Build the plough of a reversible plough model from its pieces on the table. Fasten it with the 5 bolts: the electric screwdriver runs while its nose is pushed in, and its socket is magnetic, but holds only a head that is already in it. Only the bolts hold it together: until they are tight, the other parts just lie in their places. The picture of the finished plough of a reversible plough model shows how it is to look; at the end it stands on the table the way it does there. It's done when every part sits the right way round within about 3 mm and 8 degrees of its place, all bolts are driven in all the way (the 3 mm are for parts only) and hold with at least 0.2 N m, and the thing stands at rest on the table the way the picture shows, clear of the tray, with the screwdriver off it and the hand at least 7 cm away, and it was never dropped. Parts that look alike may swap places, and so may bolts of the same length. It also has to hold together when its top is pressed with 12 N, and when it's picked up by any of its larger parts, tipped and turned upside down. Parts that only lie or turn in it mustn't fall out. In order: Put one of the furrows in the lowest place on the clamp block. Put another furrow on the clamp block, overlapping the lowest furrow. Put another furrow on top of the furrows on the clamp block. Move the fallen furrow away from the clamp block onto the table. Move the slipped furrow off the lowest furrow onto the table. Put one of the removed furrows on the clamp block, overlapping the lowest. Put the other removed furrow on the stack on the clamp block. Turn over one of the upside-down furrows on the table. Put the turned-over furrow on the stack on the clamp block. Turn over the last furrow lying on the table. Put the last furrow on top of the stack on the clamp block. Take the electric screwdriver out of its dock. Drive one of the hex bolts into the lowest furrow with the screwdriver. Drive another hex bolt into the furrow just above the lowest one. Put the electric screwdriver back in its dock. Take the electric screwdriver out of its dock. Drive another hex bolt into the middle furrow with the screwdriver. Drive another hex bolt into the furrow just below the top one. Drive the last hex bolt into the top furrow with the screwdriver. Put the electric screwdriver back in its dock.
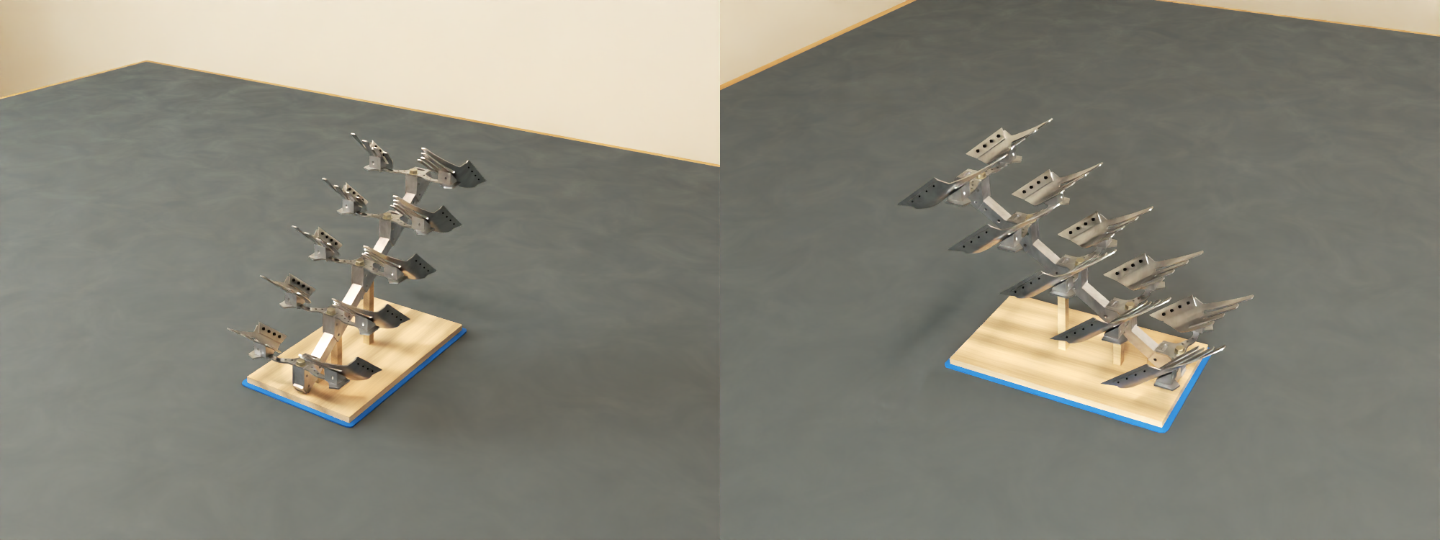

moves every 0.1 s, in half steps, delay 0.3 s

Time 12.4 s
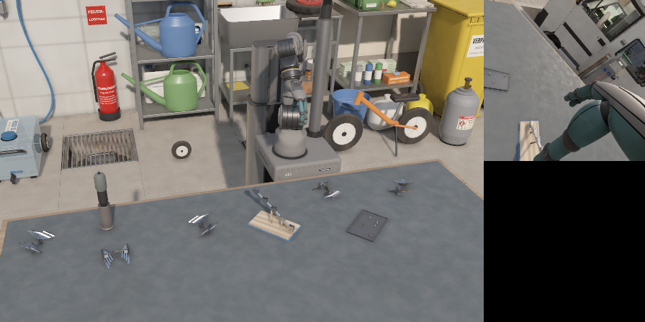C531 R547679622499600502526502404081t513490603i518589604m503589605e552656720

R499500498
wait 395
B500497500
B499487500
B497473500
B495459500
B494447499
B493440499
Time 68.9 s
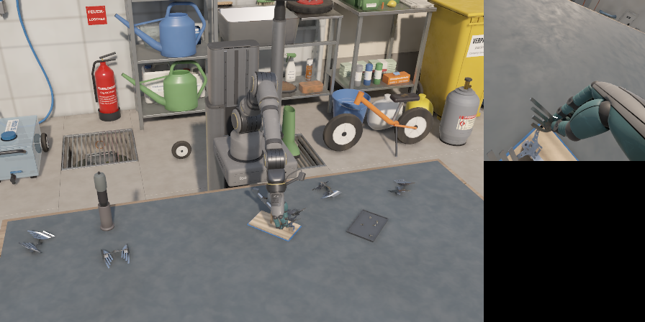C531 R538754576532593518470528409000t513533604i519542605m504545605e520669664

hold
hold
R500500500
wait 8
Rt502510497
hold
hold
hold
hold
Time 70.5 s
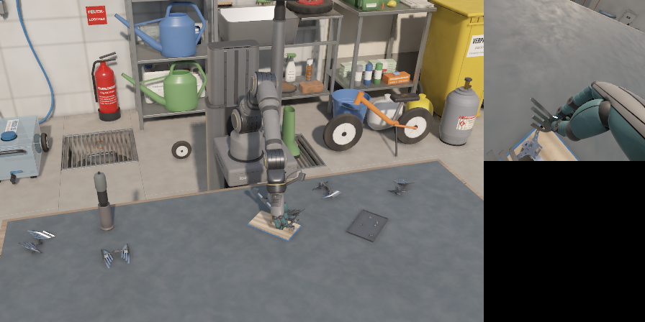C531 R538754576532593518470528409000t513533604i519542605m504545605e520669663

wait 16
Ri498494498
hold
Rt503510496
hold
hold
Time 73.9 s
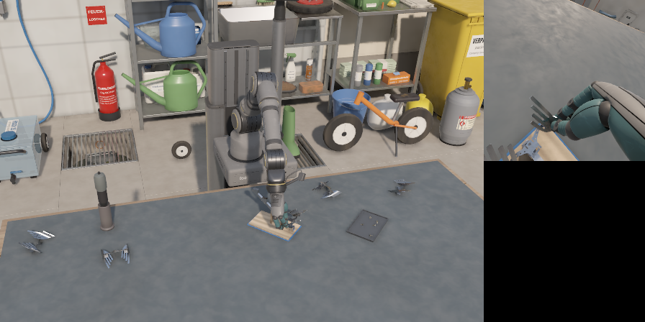C531 R538754576532593518470528409000t514533605i517543606m504545605e520669663

hold
hold
Ri500494498
hold
hold
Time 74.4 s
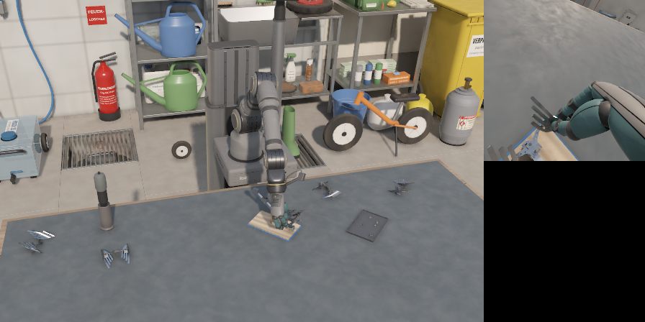C531 R538754576532593518470528409000t513533604i517543606m504545605e520669663

hold
hold
hold
hold
hold
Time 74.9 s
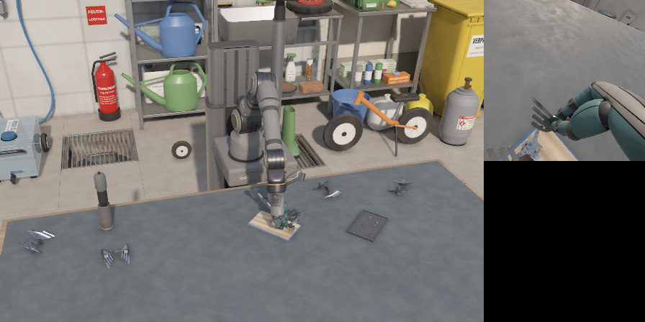C531 R538754576532593518470528409000t513533604i518543606m504545605e520669663

hold
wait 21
R498504501501506504500
R499512502505512511500
R499520502507520519500e547518497
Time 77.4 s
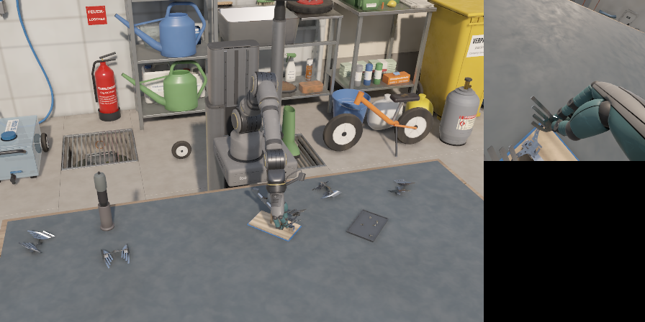C531 R538754576532593518470528409000t513533604i518543606m504545605e520669663

R501526502508522523500
R501524502508520521500
R498518501
R498512501502508508500
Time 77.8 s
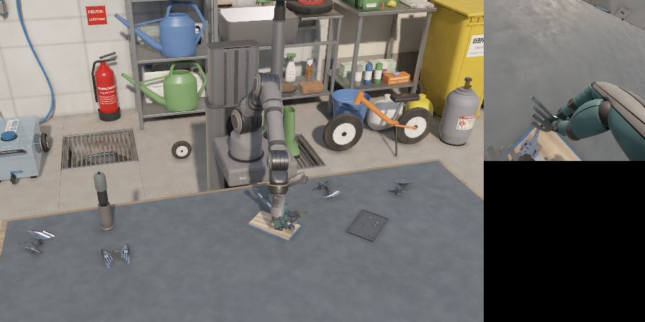C531 R537757576528594518462529412000t513533604i518543606m504545605e523670663

R498508501
R501506502
R502504501
R501502504
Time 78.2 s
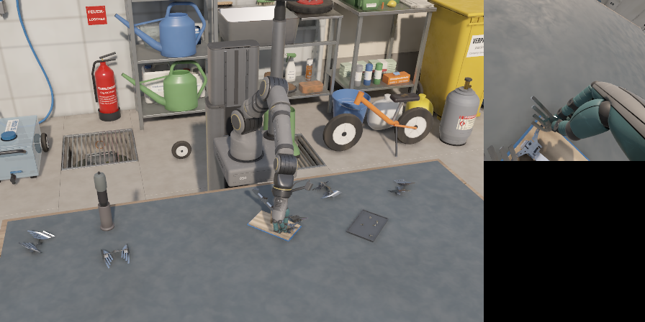C531 R537759576522596519453528416000t513533604i518543606m504545605e529673662

R503500503
hold
R501500502
hold
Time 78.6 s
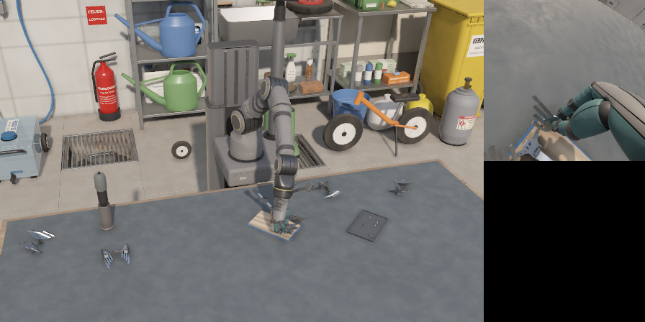C531 R538760577522596519453527416000t513533604i518543606m504545605e530673662

R500500500
hold
R501498498t501510497
hold
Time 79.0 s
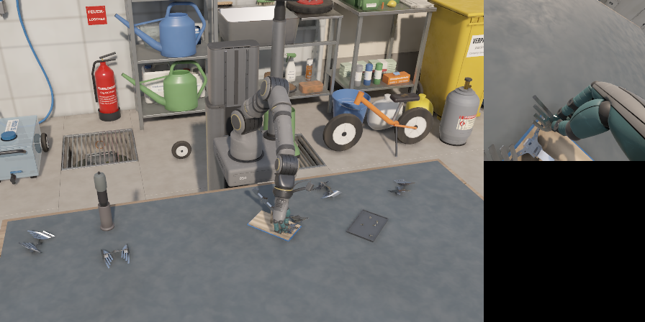C531 R538760577522596519453527416000t513533604i518543606m504545605e530673663

R504500499
hold
R504502499499500498500
R502500499499500496500
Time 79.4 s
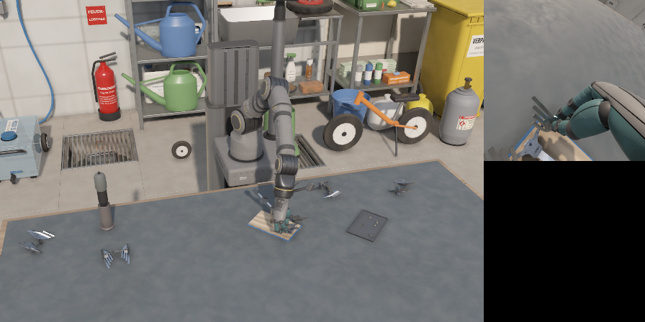C531 R538760577522596519453527416000t513533605i518543606m504545605e530673663

hold
R501500502496500495500
R501502502496500493500
R499502502494500493500m500496498
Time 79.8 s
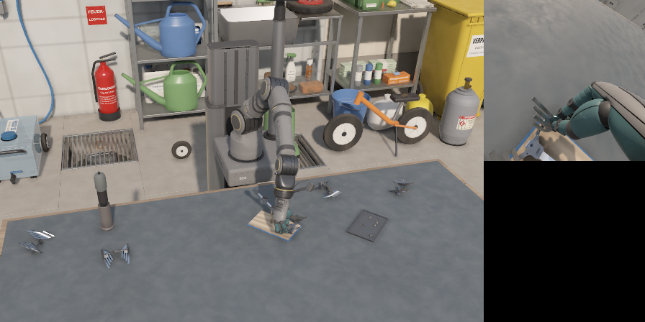C531 R538760577523596519453527416000t513534604i518543606m504546605e530674662

R499502502496500493500
hold
R499500502
R498500501499500498500
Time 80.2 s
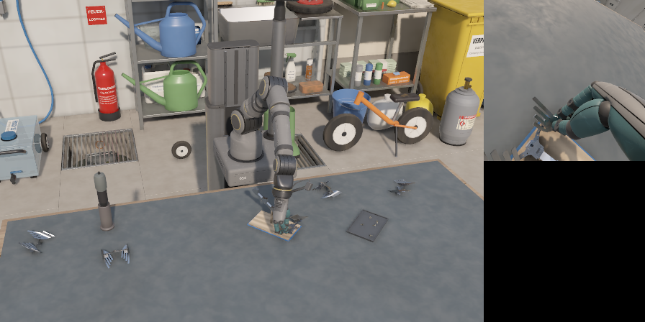C531 R538761577526595516454527415000t513534604i518543606m504546605e529673663

hold
hold
hold
hold
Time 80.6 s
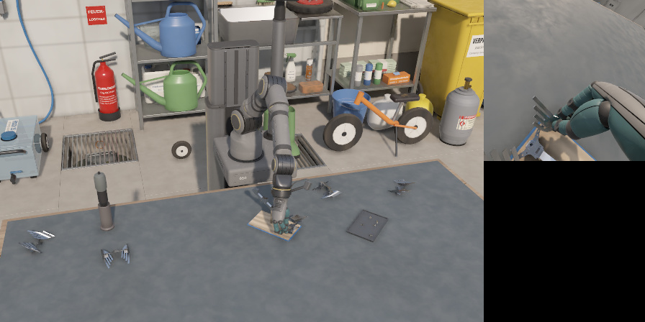C531 R538760577527595516454527415000t513534604i518543606m504546605e528672663

hold
hold
Rt502509497
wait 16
R501500502498500501500
R501498502494500500500
R501498504489500499500
R501496504485500500500
hold
R499498504492502502500
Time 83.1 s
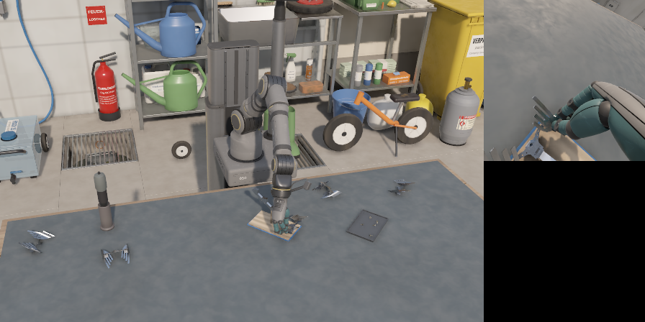C531 R538761577527595515454526415000t513534604i518543606m504546605e528672664

hold
R499502504501500502500
hold
R499502502503500503500
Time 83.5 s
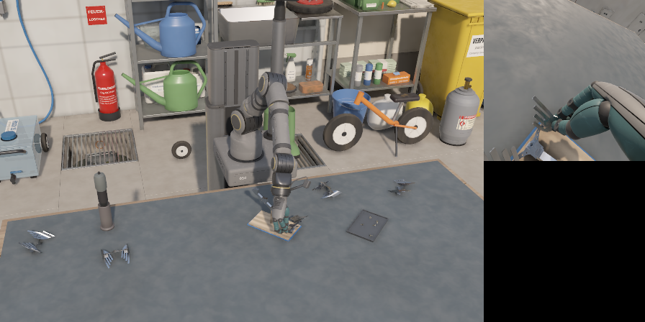C531 R538760577527596508454521414000t513534604i518543606m504546605e529670666

R501502502
R501502502504500505500
R502502499
R502502499504500505500
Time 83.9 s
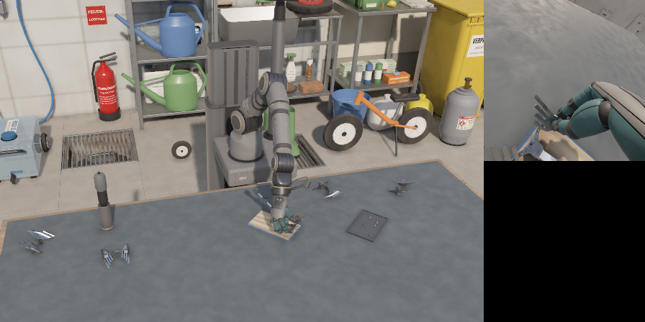C531 R538760577527596508454520414000t513534604i518543606m504546605e529670666

hold
hold
hold
hold
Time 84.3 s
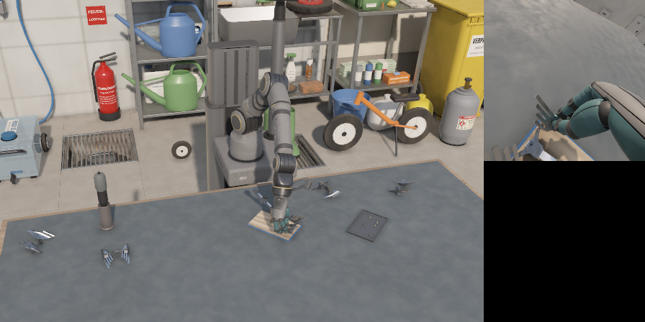C531 R538760577524597510453520414000t513534604i518543606m504546605e530671666

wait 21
R501496502501500504500
R501490502503498510500
R502490499503496520500
R501492498505496526500
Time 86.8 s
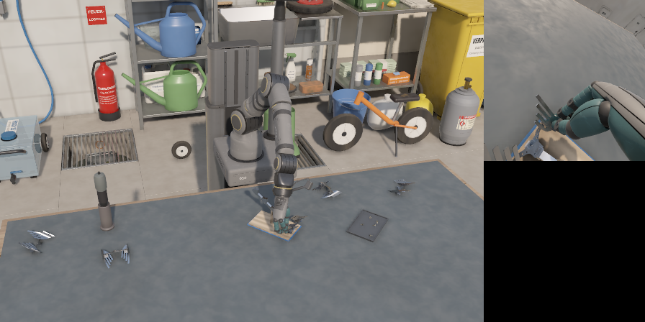C531 R538761577523597510453520414000t513534604i518543606m504546605e531671665

R501498498504496522500
R499502498m500497499
R498504499
R498506501t501509496
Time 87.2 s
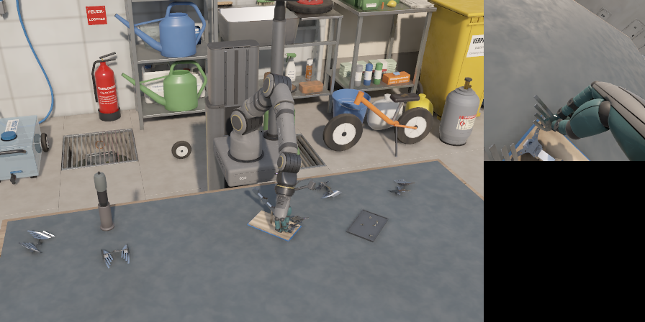C531 R538759577515598512453518414000t513534605i518543606m504546605e533672666

hold
hold
R501500502
hold
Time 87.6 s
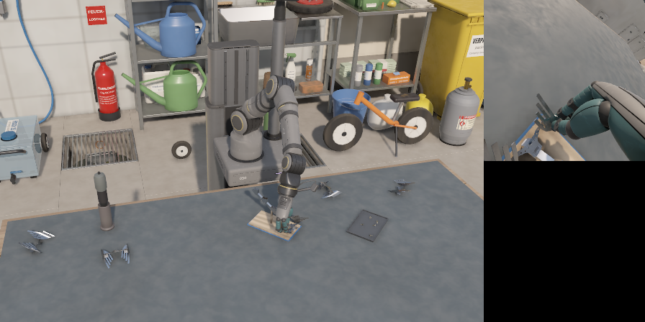C531 R538760577510599513453516413000t513534604i518543606m504545605e535674666

R502498501
hold
hold
R502502499
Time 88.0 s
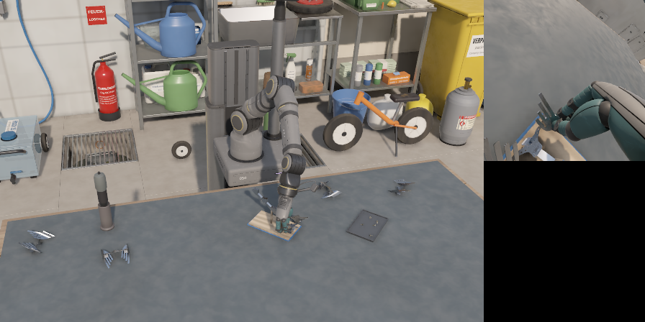C531 R538760577510599513453516413000t513534604i518543606m504545605e535674666

hold
R501502498t501509497
R502500499
R504500499
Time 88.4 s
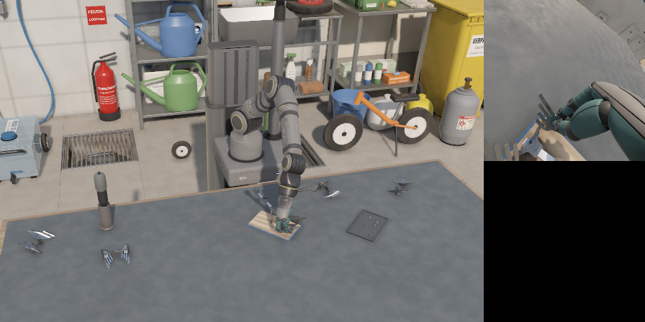C531 R538760577510599513453516413000t513534604i518543606m504546605e535674666

hold
R504502499499500498500m500496498
R502502499499500496500
R502502499497500497500
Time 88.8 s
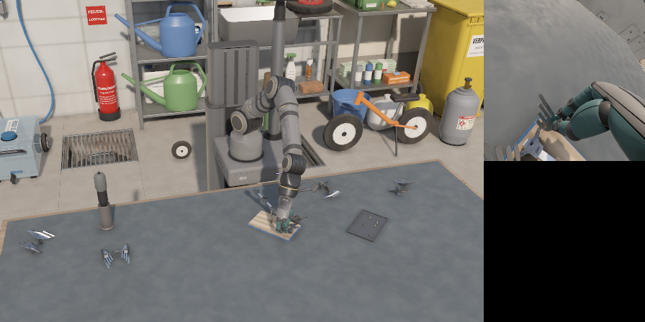C531 R538760577510599513453516413000t513534604i518543606m504546605e535674666

R502500501496500495500
R501500502496500493500
R499500502496500493500
R499502502496500495500t502508497
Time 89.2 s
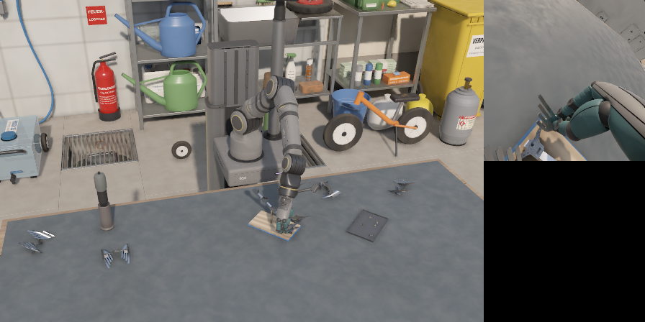C531 R538760577511599513453517413000t513534604i518543606m504546605e535674665

R499502502497500497500
hold
R499500502499500498500
hold
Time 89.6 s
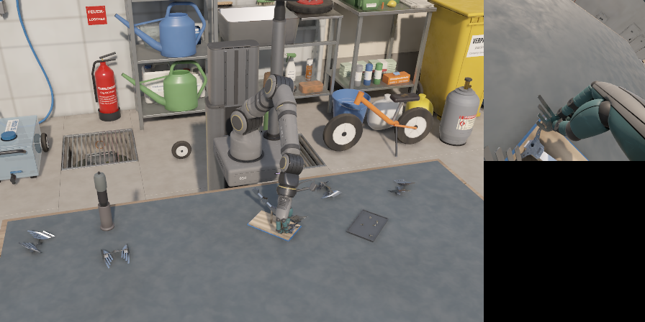C531 R538760577514598511453516413000t513534604i518543606m504546605e534673666

hold
Rt501508498
hold
hold
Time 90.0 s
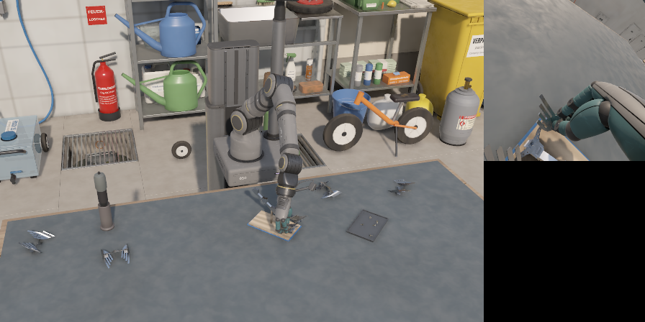C531 R538760577515598510453516413000t513534604i518543606m504546605e534672666

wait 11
Rm500495498
hold
hold
hold
hold
hold
hold
hold
hold
hold
R502500499499500502500
R502500499499500504500
R502500501498500507500
hold
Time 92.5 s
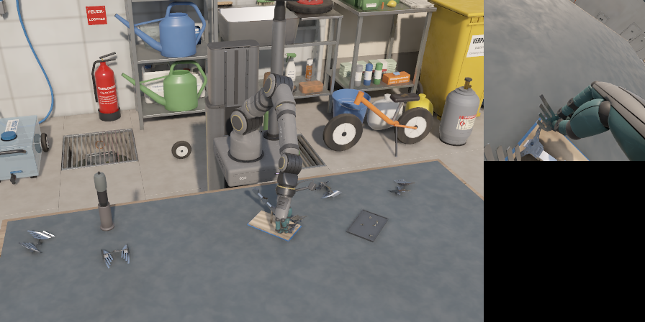C531 R538760577515598510453516413000t513534604i518543606m504546605e534672666

R501500502500500506500
R499502502
hold
R499502502501500502500
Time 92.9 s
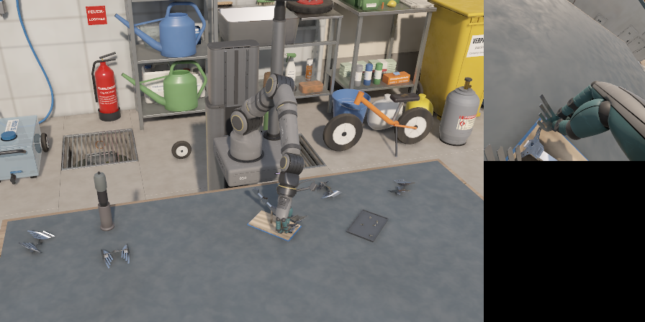C531 R538760577513599509453514413000t513534604i518543606m504546605e535673667

R499500502503500503500
hold
R501500502504500505500
R500502500
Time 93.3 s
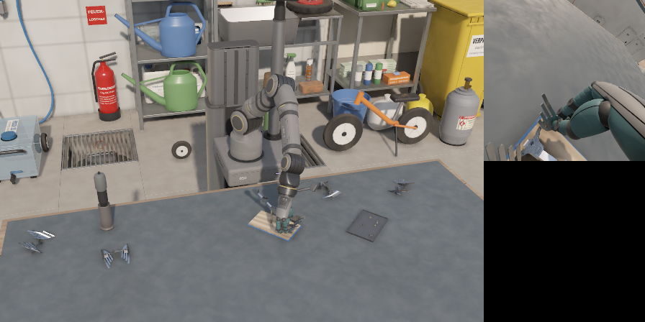C531 R538760577511599509453513413000t513534604i518543606m504546605e536673667

R502502499504500505500
hold
hold
hold
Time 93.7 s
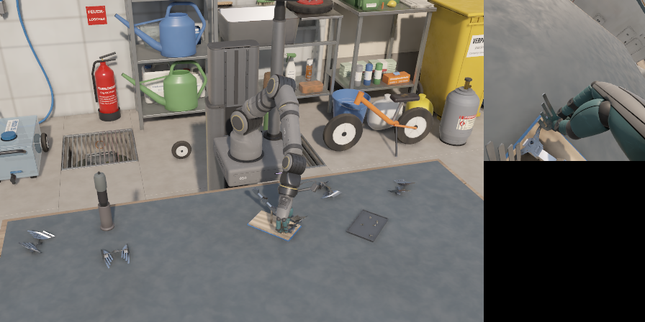C531 R538760577509599511452514413000t513534604i518543606m504546605e536674667

hold
Rm500495497
hold
hold
hold
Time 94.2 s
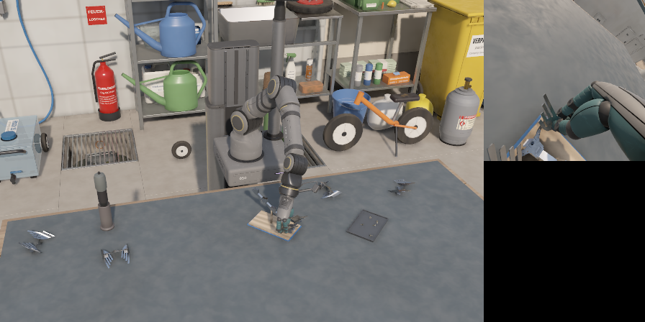C531 R538760577507599512452514413000t513534604i518543606m504546605e537674666

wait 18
R500498500501500504500
R500494500505498509500
R502492499507498519500
R501494498510496522500
R501498498507498519500
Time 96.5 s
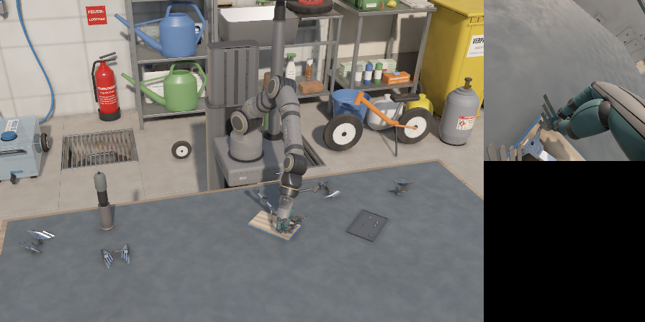C531 R538760577507599512452514413000t513534604i518543606m503546605e537674666

R499502498505498511500
R498504499
R498506501
Rm500496499
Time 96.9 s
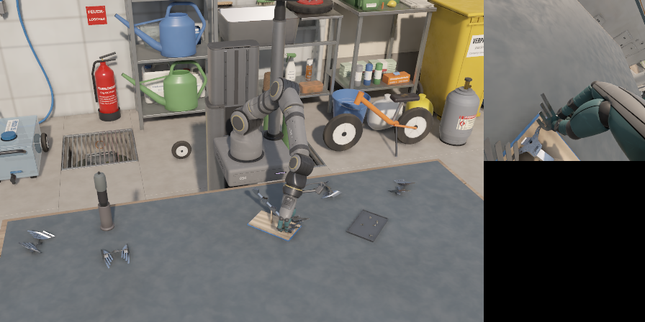C531 R538760577497599516452513413000t513534604i518543606m503545605e539677665

R501502502
hold
R501500504m501496498
hold
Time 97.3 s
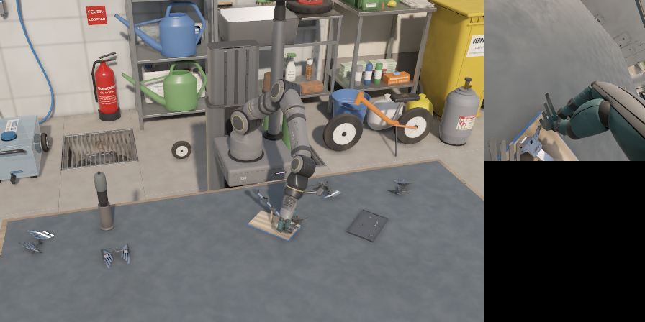C531 R538760577495598517452513413000t513534604i518542606m503545605e540678665

hold
R502502499
hold
hold
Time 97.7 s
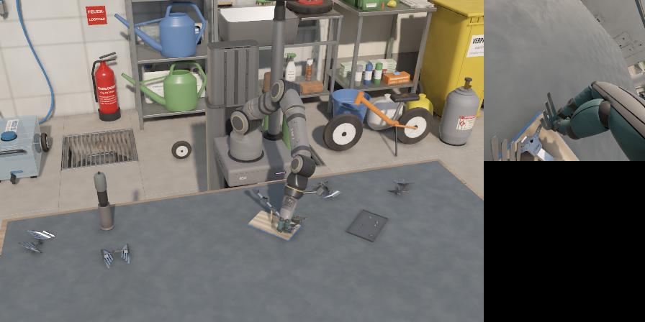C531 R538760577495598517452513413000t513534604i518543606m503545605e540677665

R502502499
hold
R504502499
R504500499
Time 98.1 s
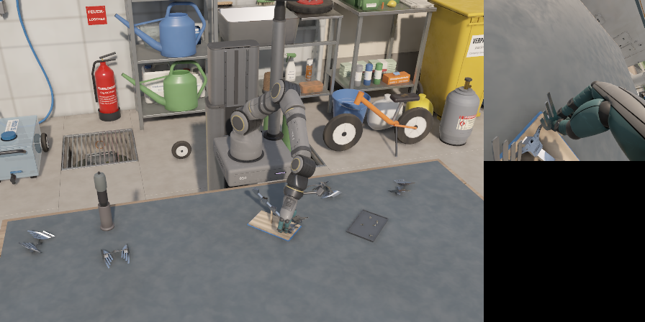C531 R538760577495598517452513413000t513534604i518543606m504545605e540678665

R504500499499500498500
R504500499497500497500
R502500499496500495500
R502500499496500495500m500495497
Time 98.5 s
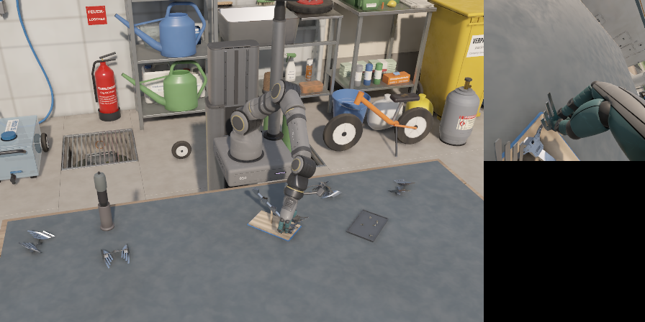C531 R538761577495598517452513413000t513534604i518542605m504546605e540678665

R499502502496500493500
R499502502496500493500
hold
R499500502
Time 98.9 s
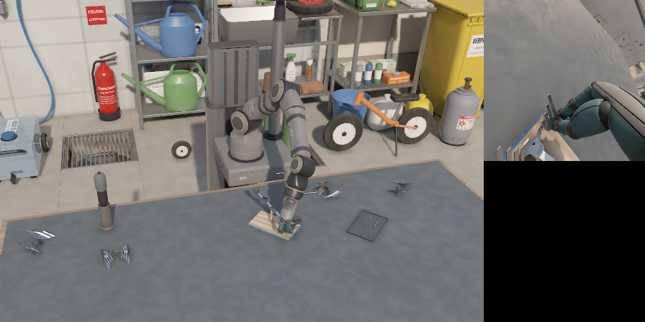C531 R539761577497599516453512413000t513534604i518542605m504546605e540677665

R499500502499500496500
hold
hold
hold
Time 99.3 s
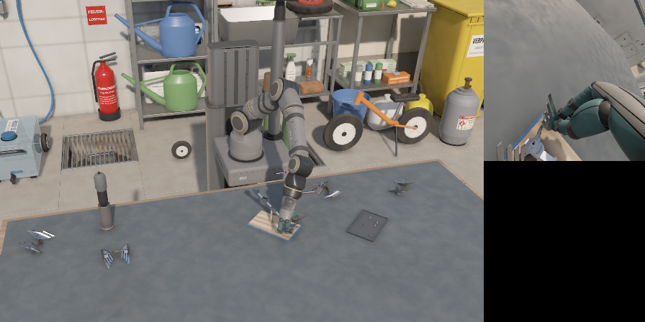C531 R539761577500599514453512413000t513534604i518542605m503546605e539676666

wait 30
R502500501499500502500
R502500501497498505500
R502500501494498508500
R502498501494496508500
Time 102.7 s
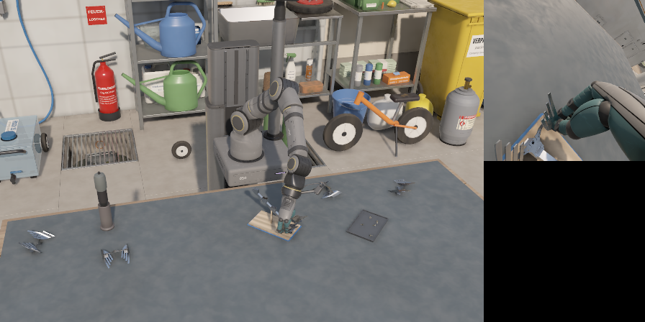C531 R538761577501599514453512412000t513534604i518542605m503546605e539676666

R502498501494496508500
R501500504
hold
R499502502501500502500
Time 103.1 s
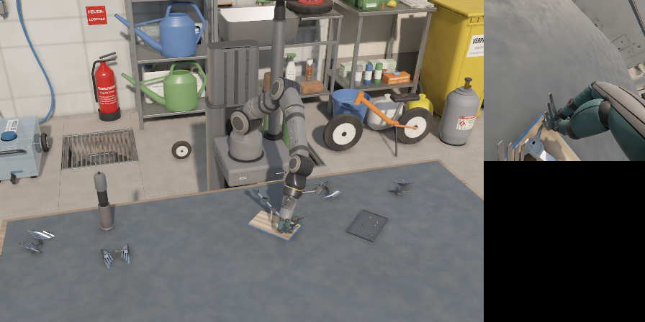C531 R538761577497599511454509412000t513534604i518542605m503546605e540676667

R499502502503500503500t501508497
hold
R501502502503500503500
R501502502503500503500
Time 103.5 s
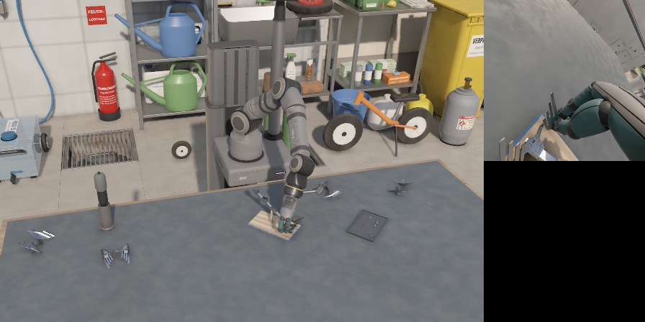C531 R538761577495599510455506411000t513534604i518542605m503546605e541676668

R502502501504500505500
hold
hold
hold
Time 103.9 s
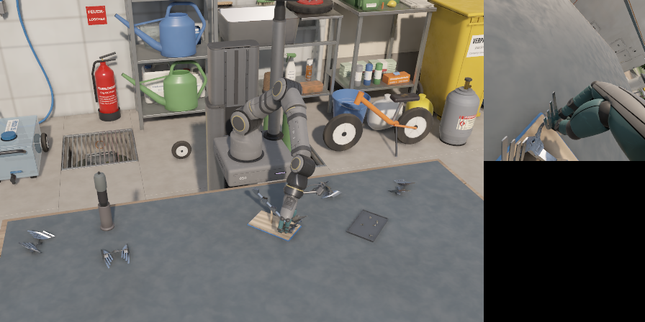C531 R538761577493599511454507411000t513535604i518542605m503546605e541677667

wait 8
Rm501494497
hold
hold
hold
hold
hold
